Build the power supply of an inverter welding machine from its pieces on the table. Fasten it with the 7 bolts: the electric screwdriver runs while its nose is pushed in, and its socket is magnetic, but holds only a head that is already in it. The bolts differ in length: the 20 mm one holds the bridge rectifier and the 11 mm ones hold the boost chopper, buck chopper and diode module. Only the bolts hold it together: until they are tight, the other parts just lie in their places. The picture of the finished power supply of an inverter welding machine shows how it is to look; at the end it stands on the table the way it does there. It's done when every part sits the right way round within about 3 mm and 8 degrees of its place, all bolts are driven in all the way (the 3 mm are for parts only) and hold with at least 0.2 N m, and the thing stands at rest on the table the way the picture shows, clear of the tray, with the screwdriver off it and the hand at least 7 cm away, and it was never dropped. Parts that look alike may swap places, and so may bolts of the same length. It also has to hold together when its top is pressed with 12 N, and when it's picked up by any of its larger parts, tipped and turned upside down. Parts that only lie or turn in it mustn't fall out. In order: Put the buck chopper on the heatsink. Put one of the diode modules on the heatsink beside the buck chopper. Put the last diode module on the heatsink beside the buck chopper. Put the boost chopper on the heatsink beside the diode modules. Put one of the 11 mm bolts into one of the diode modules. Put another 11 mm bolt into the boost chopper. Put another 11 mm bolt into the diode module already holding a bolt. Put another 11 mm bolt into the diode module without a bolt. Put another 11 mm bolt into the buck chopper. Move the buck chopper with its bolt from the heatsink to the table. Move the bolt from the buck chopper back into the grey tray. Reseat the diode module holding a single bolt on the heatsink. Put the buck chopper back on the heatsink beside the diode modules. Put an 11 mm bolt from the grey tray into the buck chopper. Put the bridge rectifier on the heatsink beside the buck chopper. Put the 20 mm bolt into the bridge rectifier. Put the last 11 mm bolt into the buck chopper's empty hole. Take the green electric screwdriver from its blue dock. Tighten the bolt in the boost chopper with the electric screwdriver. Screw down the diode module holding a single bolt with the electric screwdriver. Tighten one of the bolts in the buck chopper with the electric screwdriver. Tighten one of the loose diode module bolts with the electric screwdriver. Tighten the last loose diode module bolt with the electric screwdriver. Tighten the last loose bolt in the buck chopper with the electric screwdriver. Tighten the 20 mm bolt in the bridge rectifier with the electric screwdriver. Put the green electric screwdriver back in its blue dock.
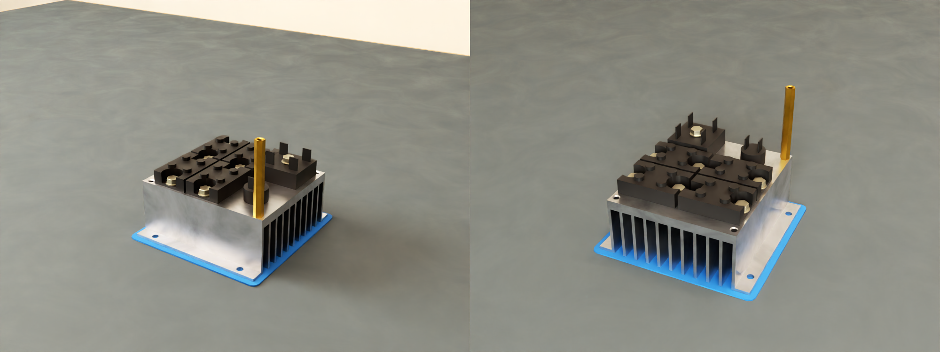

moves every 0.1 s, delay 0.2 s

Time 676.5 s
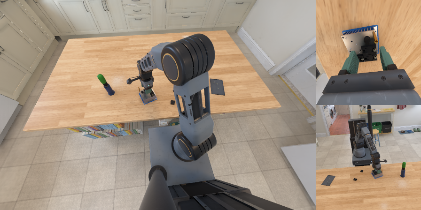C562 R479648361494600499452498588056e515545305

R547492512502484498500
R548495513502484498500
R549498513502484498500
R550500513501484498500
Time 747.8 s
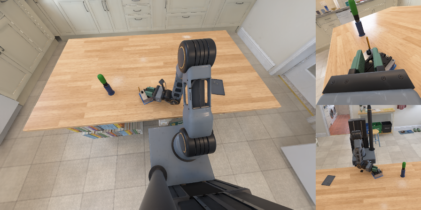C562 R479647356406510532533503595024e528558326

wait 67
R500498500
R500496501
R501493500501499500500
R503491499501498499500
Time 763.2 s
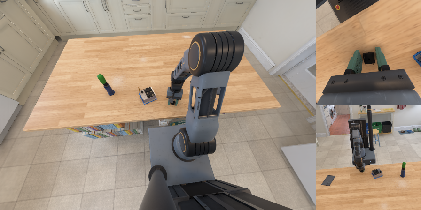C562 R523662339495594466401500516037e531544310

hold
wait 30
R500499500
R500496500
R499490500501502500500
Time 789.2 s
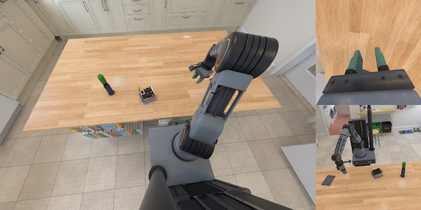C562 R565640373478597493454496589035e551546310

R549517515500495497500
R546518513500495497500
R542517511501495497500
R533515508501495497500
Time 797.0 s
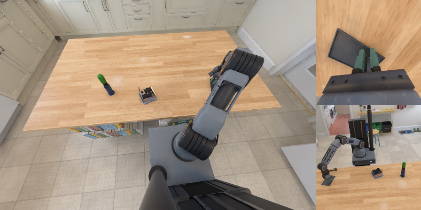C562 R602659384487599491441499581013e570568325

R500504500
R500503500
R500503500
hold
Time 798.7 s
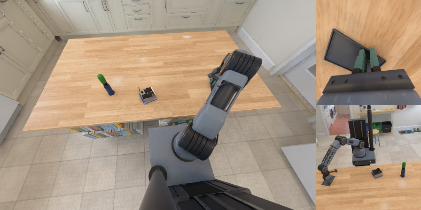C562 R603662384487599491441499581013e571570326

hold
hold
hold
hold
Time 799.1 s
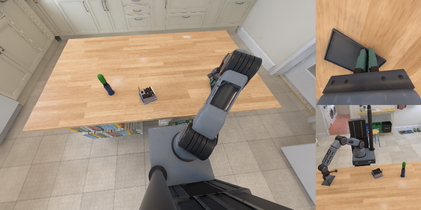C562 R603662384487599491441500581007e570570326

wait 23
R500498500
R500495500
R497490499500498500500
R493485498498495499500
R486478495496490498500
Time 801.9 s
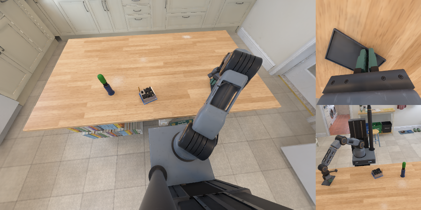C562 R603661384487599491441500581007e570569326

R480473491495485496500
R473470488493480495500
R467470487491476494500
R464470487490473492500
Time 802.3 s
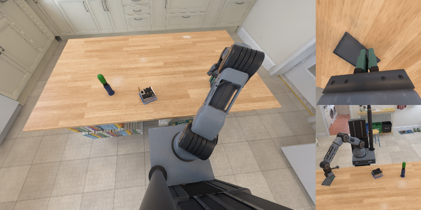C562 R596651381494599484428507569007e565563324

R462470487490472491500
R461472486490471491500
R460476486489471492500
R459481486487470491500
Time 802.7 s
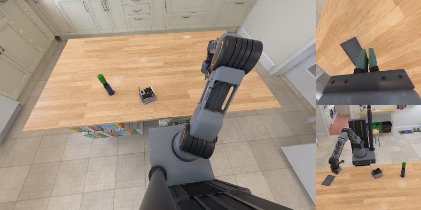C562 R580638375515595473409524534007e552552318

R457486486486469491500
R455492486485468490500
R454496485484467489500
R454499485484466488500
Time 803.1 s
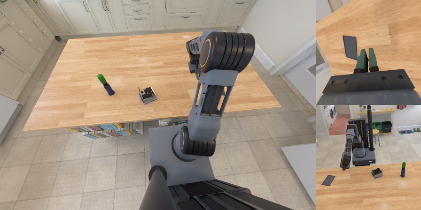C562 R562631369541586468409538485007e539546312

R454499485485466488500
R453498486485466486500
R452497488486465485500
R452497489487465484500
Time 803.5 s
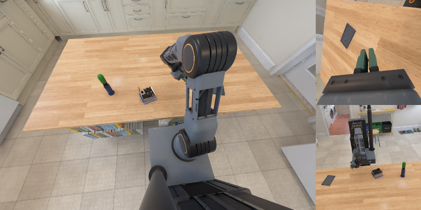C562 R543630362569569479437543435007e527544309

R452496490488466483500
R452498491490466482500
R451500490491467482500
R451502489492468481500
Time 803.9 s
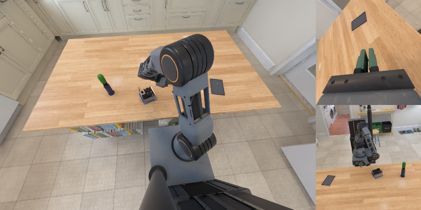C562 R522628358588547510490537408007e514545304

R450503488493468480500
R450503489495469480500
R450504489496471480500
R453508491498475482500
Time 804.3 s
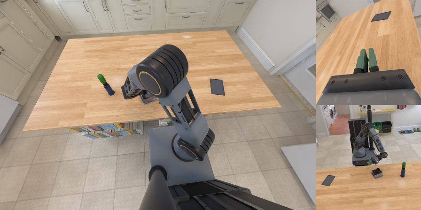C562 R500629353584525548543522413007e500548299

R458511492500479485500
R467512495500484489500
R476512497500488492500
R487510499500493496500
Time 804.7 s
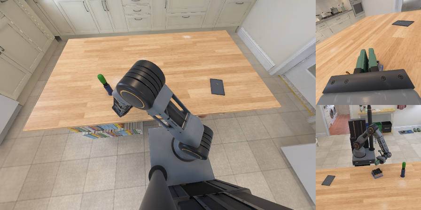C562 R481633349566507575575505433007e487555294

R495509499500497498500
R499507500
R500504501
R500502501
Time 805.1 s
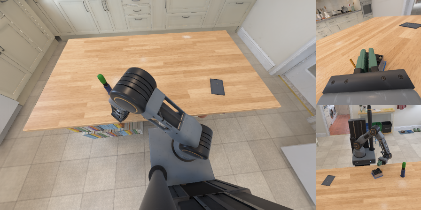C562 R476637348560503580580500440007e482560293

R500502501
hold
hold
hold
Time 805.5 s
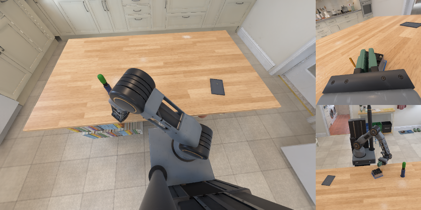C562 R476638349560503580580500440007e481561293

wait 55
R500501500
R500502500
R500505501
R500506502
R500506502
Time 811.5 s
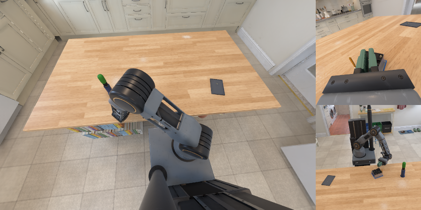C562 R476639349560503580580500440007e481561293

R500505501
R500504500
R500504500
hold
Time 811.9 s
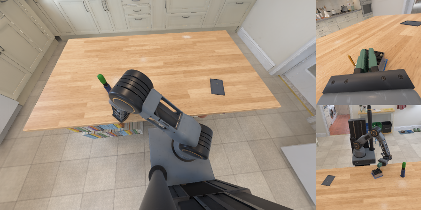C562 R476641349560503580580500440007e479563294

R500502500
hold
hold
hold
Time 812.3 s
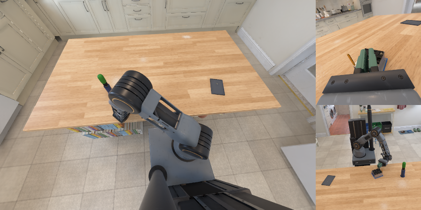C562 R476642349560503580580500440007e479564295

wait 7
R500501500
R500502500
R500503500
R500504500
R500504500
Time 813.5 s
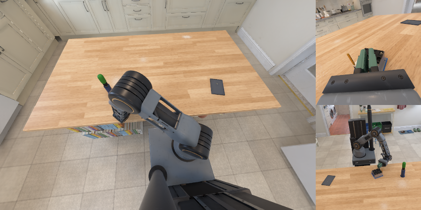C562 R476643349560503580580500440007e479564295

R500503500
hold
hold
R500500500
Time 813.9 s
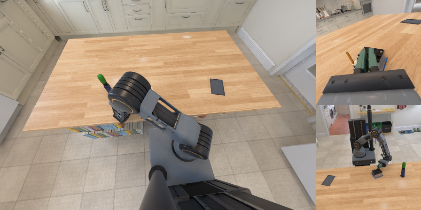C562 R476644349560503580580500440007e478566295

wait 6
R500500500500500500523
hold
hold
hold
hold
